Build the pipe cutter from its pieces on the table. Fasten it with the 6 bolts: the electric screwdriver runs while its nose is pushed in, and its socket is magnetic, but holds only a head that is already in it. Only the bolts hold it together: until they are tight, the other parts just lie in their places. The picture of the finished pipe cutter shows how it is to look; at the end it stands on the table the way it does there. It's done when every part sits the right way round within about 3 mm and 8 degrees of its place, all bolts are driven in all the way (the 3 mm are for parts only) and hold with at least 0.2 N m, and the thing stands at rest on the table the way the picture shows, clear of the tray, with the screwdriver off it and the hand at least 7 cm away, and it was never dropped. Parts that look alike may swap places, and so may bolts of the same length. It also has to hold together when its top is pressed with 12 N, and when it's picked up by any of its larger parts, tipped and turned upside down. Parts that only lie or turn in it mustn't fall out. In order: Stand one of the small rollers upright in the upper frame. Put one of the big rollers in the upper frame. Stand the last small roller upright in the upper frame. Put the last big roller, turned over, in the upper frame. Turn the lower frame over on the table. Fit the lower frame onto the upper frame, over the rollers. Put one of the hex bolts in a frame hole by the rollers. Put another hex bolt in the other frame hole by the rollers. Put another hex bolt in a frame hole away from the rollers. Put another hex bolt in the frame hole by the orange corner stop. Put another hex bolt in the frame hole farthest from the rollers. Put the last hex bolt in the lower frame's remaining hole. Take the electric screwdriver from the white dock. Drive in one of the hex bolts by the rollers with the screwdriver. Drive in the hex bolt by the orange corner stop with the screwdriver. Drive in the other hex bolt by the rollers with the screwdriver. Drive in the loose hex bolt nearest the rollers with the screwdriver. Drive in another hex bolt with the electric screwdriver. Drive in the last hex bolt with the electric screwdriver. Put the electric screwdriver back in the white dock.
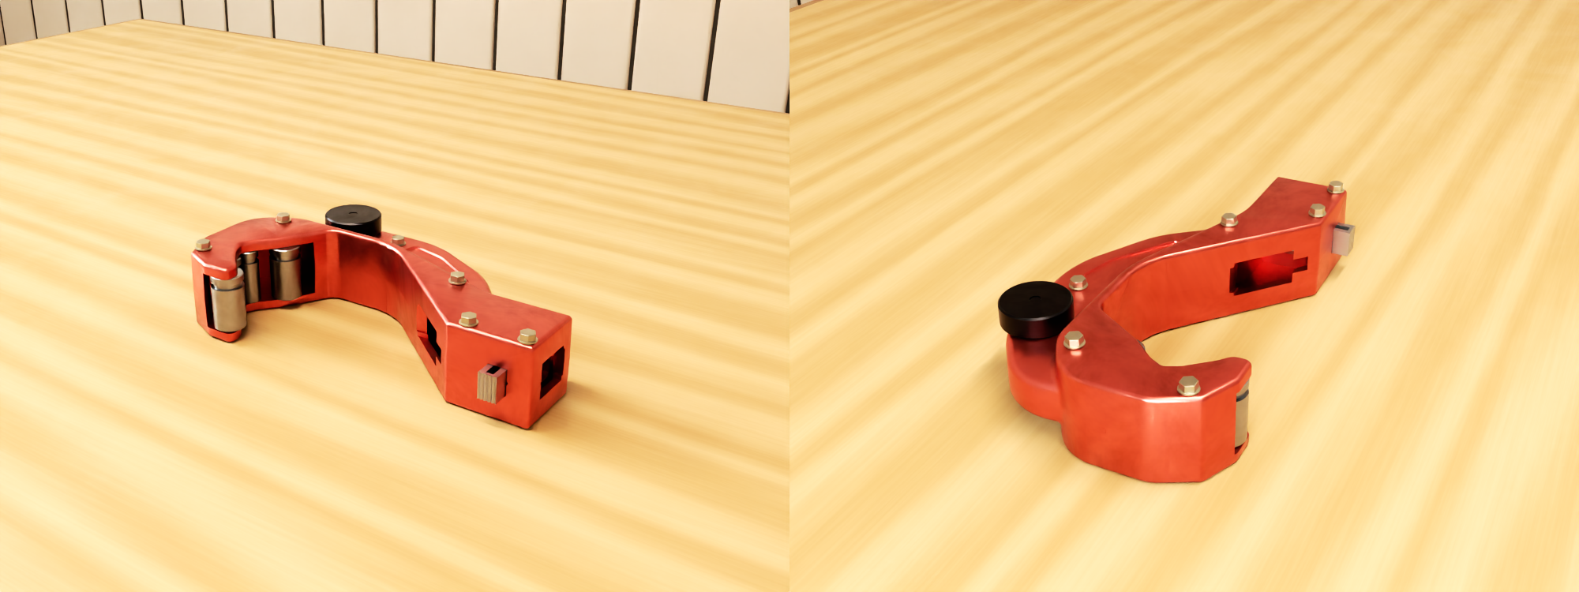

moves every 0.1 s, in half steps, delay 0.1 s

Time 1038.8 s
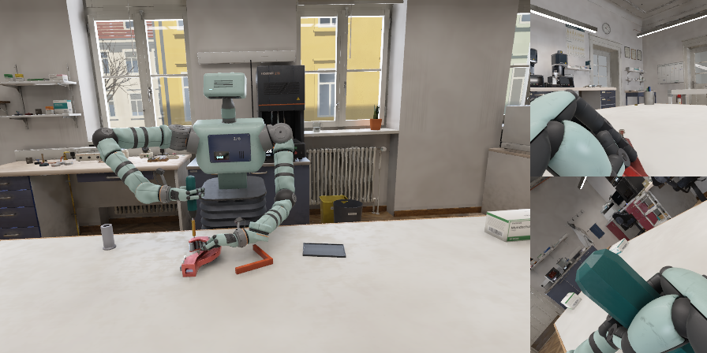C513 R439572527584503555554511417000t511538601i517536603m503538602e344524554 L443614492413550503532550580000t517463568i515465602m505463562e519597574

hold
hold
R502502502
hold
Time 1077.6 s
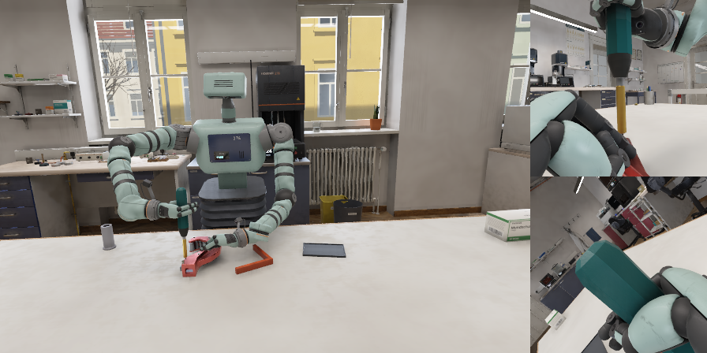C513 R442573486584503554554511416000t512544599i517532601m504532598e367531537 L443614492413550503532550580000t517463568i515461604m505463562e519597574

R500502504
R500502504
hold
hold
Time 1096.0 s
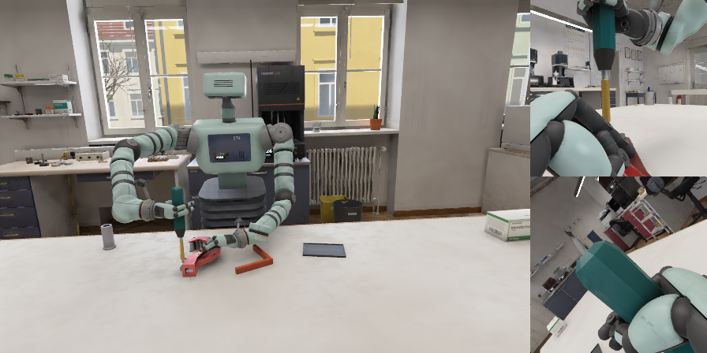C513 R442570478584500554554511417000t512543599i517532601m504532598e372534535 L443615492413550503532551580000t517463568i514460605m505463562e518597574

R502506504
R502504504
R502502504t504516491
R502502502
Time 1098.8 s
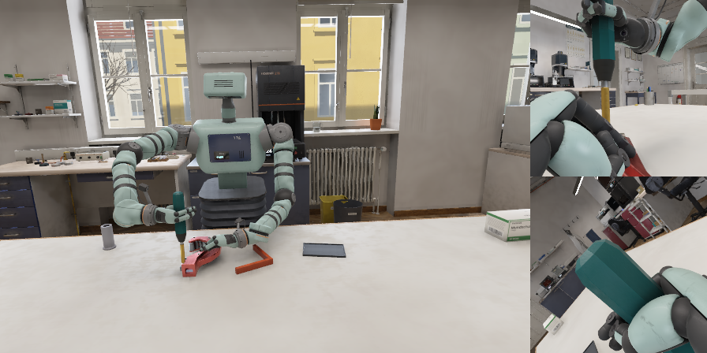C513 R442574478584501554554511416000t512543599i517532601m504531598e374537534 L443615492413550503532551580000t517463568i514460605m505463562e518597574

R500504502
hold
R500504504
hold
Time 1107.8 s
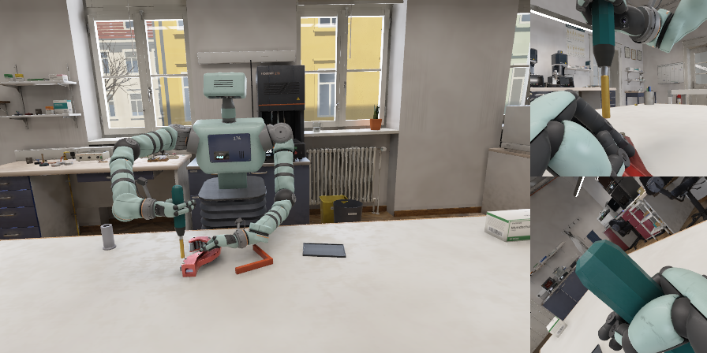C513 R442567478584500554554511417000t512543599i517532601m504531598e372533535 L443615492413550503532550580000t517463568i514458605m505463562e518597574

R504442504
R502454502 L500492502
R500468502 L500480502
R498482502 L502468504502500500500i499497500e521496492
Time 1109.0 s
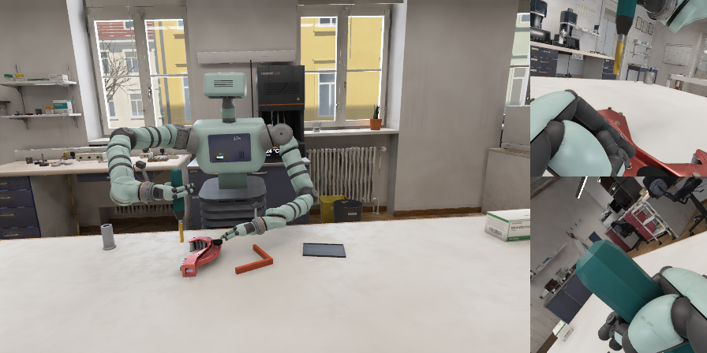C513 R443556478584500554554511417000t512543599i517532601m504531598e370523536 L461611510413546518531524592000t517463568i514459604m505463562e543597584

L552508555528502501500
L543504546524502501500
L532504533516502502500
L518502518508502501500
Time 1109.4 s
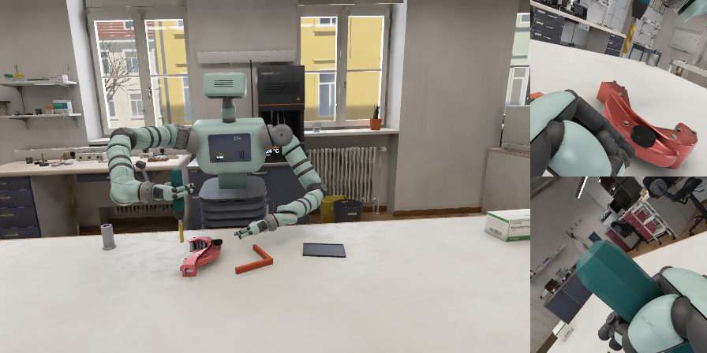C513 R443556478584500554554511417000t512543599i517532601m504531598e370523536 L471613521413541526531506595000t517463568i514459604m505463562e556594592

hold
hold
L500496502500500500500
L500496502
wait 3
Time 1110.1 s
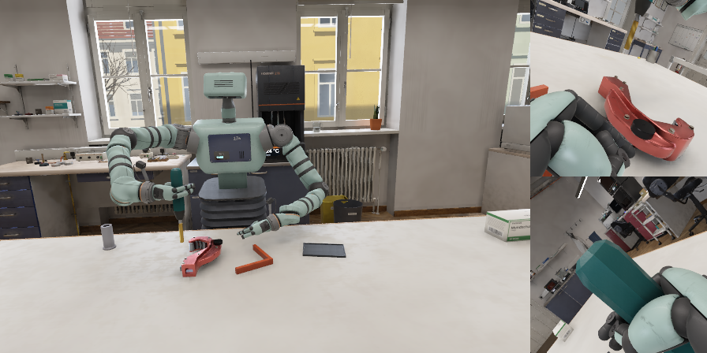C513 R443556478584500554554511417000t512543599i517532601m504531598e370523536 L472613522413540528532504595000t517463568i514459604m505463562e558593593

hold
hold
hold
hold
hold
hold
hold
hold
hold
hold
hold
hold
hold
hold
hold
hold
hold
hold
hold
hold
hold
hold
hold
hold
hold
hold
hold
hold
hold
hold
Ri498486491
hold
hold
hold
hold
hold
hold
hold
hold
hold
hold
hold
hold
hold
hold
hold
Ri498485490
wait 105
Rt505517491
hold
hold
hold
hold
hold
hold
hold
hold
hold
hold
hold
hold
hold
hold
hold
hold
hold
hold
hold
hold
hold
hold
hold
hold
hold
hold
Re500510500
R500496504e488528503
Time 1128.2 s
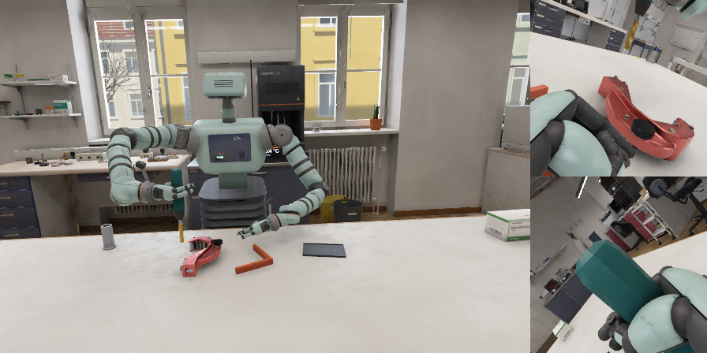C513 R443556478584500554554511417000t512543599i517532601m504531598e370524536 L472613522413540528532504595000t517463568i514459604m505463562e558593593

Ri498486491e481544508
Re481550508
Re487550509
Re491552509
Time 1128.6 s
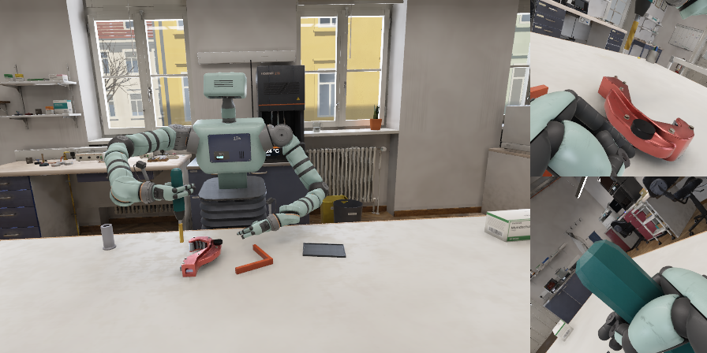C513 R443556478584500555554511417000t512543599i517532601m504531598e365531538 L472614522413540528532504595000t517463568i514459604m505463562e558593593

Re497550508
Ri498485490e501552508
Re505552508
Re509552507
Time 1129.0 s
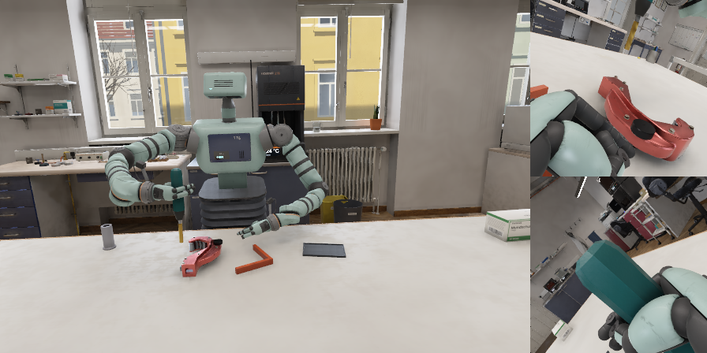C513 R443556478584500554554511417000t512543599i517532601m504531598e363542540 L472613522413540528532504595000t517463568i514459604m505463562e557593593

Re513550507
Re515540504
R500494504
hold
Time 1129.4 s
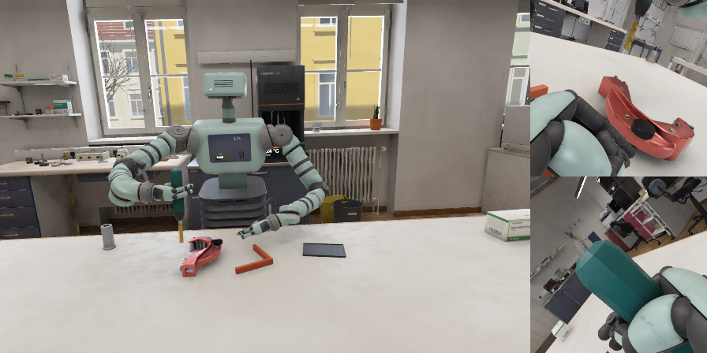C513 R442556478584500554554511416000t512543599i517532601m504531598e365553542 L472613522413540528532504595000t517463568i514459604m505463562e558593593

hold
hold
hold
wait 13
R489494509498504502500 L500488502
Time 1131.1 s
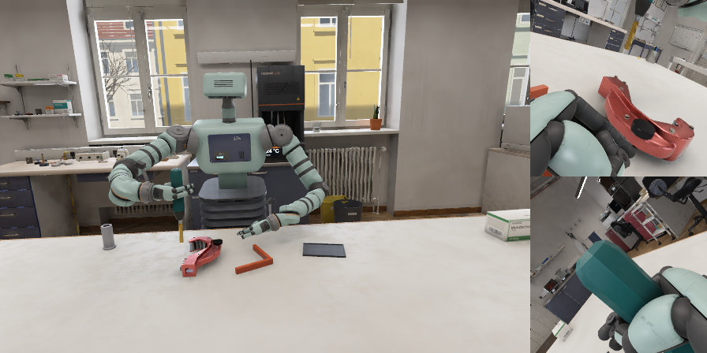C513 R442556478584500554554511417000t512543599i517532601m504531598e365553542 L472613522413540528532504595000t517463568i514459604m505463562e558593593

R466492524498508502500 L500472502
R446490538498514500500e432494543 L506456503500500496500
R430488546498518500500e416476557 L517448508497500488500
R423488550500518502500e414460563 L535448508494498479500
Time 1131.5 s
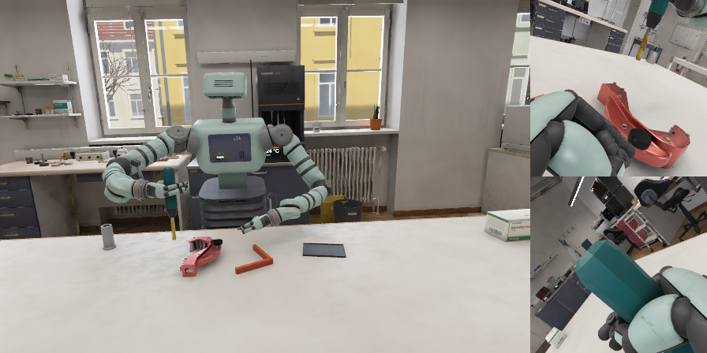C513 R434555483588501547547511412000t512543599i517532601m504531598e355553548 L474607522414542528532503595000t517463568i514459604m505463562e561591592

R421490555500518502500e421452569 L553456508491498473500
R423490552500520500500e431446572 L561460510491500469500
R423492548500520500500e443446570 L562462512490500467500
R420492545498520500500 L562464512490500467500
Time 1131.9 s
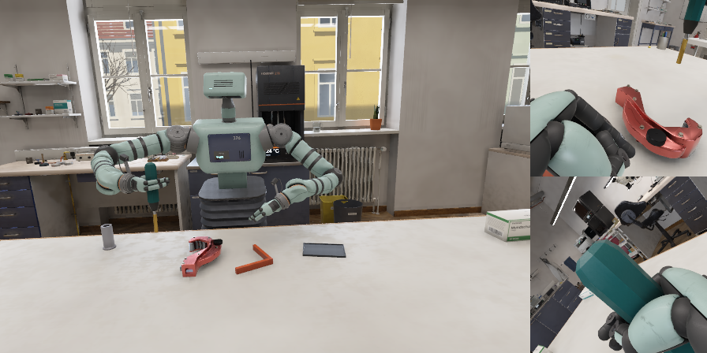C513 R417554493595501533532511406000t512543599i517532601m504531598e337543564 L485599523425562523531503595000t517463568i514459604m505463562e573579591

R423492546498520500500 L561464510491500469500
R423490547498518500500 L561462508491500469500
R421490549500518500500 L563462509490500467500
R421492549500520500500e481436568 L566462511490498467500
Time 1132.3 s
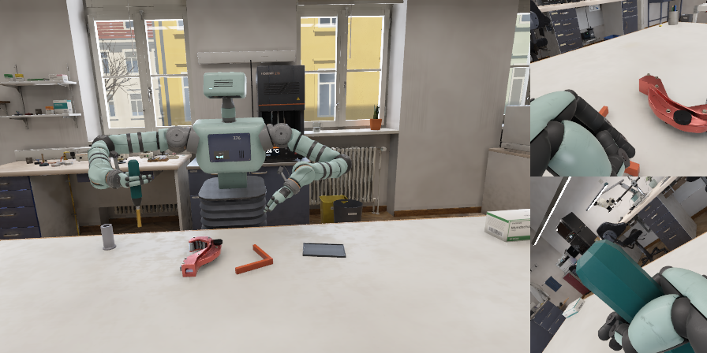C513 R400553502598501517517511402000t512543599i517532601m504531598e327534582 L499592525442580517531502595000t517463568i514459604m505463562e583564592

R423492549498520500500 L566464515490498467500e530430519
R421492551498518500500 L566466515490500467500
R423498547500518500500 L562472511492500467500
R422486543498518500500 L561464506490500467500
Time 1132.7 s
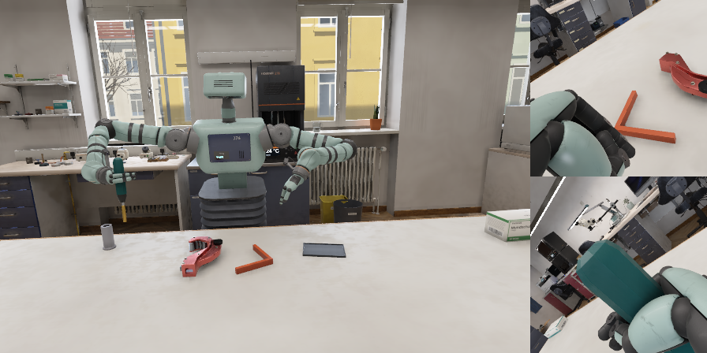C513 R382552512600501502502511401000t512543599i517532601m504531598e326517595 L514585528464593510531502595000t517463568i514459604m505463562e590548596

R425484546498520500500 L564468511492498467500
R429482548498520500500 L562466514492498467500
R429484550498518500500 L558468512493500469500
R438490541498514500500 L549474509493500475500
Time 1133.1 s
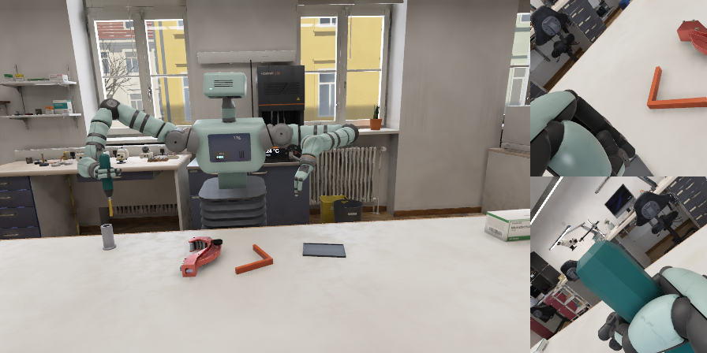C513 R366550521599501486486511402000t512543599i517532601m504531598e333496597 L529578529488599503530500595000t517463568i514459604m505463562e593531602

R457494527498510500500 L535482506494500481500
R475494515500506500500 L521490504497500488500
R489494507 L510494503
hold
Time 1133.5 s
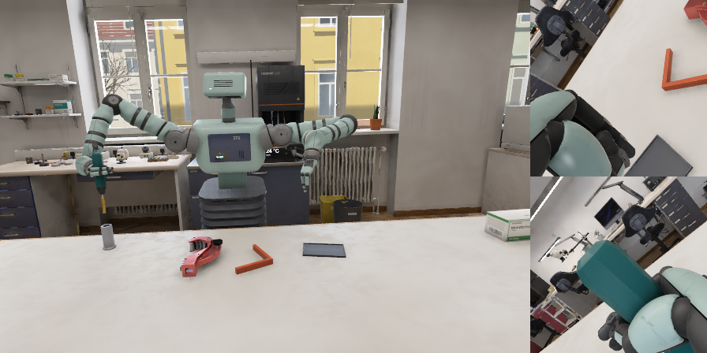C513 R357550526598501479479511403000t512543599i517532601m504531598e336491598 L535575530500600500530500595000t517463568i514459604m505463562e592521605

L502498502
hold
hold
hold
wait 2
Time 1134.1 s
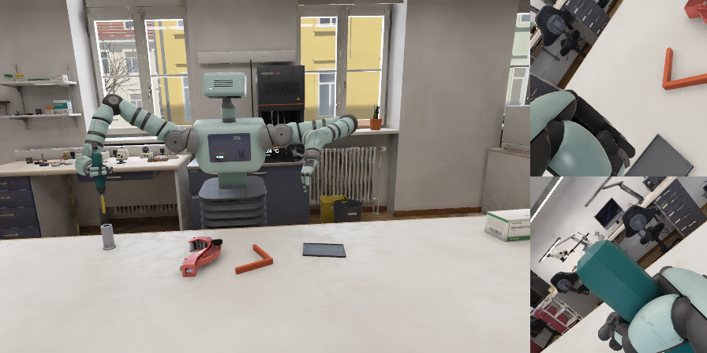C513 R357550526598500479479511403000t512543599i517532601m504531598e336491598 L535575529500600500530500595000t517463568i514459604m505463562e592521605

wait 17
R502500504
R500512504
R498524504498500500500
R498534502498500498500
R500542502
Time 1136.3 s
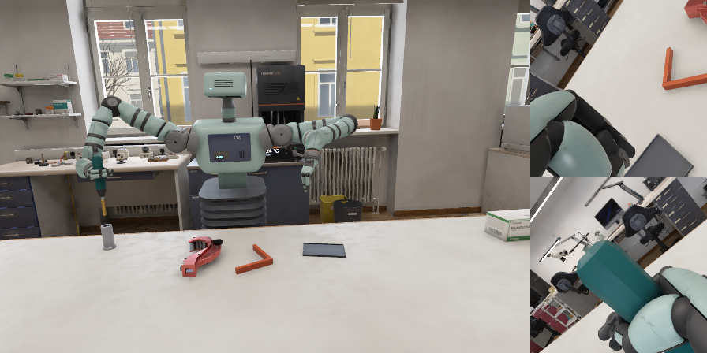C513 R357553526598500479479510403000t512543599i517532601m504531598e334494598 L536575529500600500530500595000t517463568i514459604m505463562e592521605

R500546504500502500500
R500548504
R500548504
R498548504
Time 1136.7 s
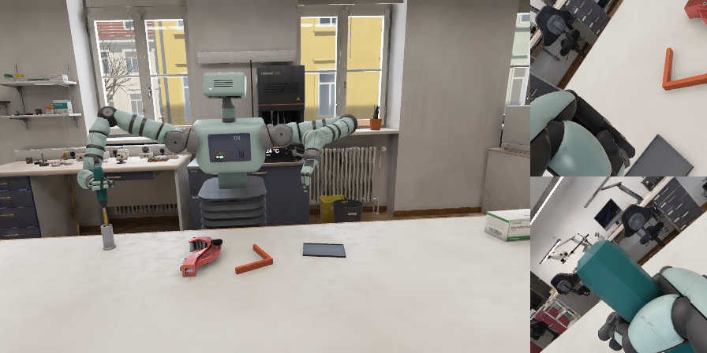C513 R357564526598498479479510403000t512543599i517532601m504531598e329505598 L535575529500600500530500595000t517463568i514459604m505463562e592521605

R498546504
R500538504
R500526502
R500516502
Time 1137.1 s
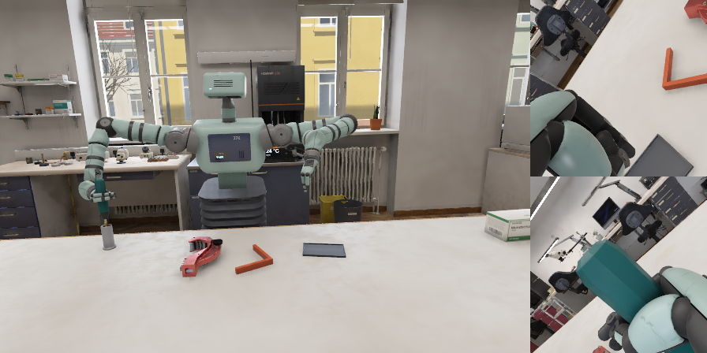C513 R356575527598498479479510403000t512543599i517532601m504531598e325516599 L535575529500600500530500595000t517463568i514459604m505463562e592521605

hold
hold
hold
hold
